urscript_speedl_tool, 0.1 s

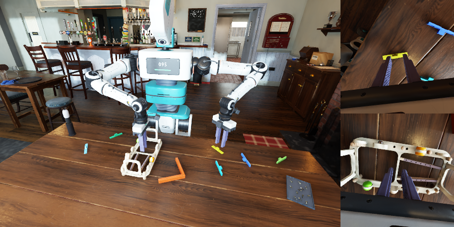R -145 575 727, 0 100 0, -21 0 -98, 24. L 303 588 788, 0 100 0, 55 0 -84, 32. Base. Camera 644, 0 45 89, 100 -1 0

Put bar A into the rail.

speedl(in_tool([0.000, 0.000, 0.000, 0.00, 0.00, 0.00]), a=5) # right
rq_move(206) # right
speedl(in_tool([-0.005, -0.013, 0.030, 0.00, 0.00, 0.00]), a=5) # left
rq_move(190) # left
set_base([0.000, 0.000, 0.00])
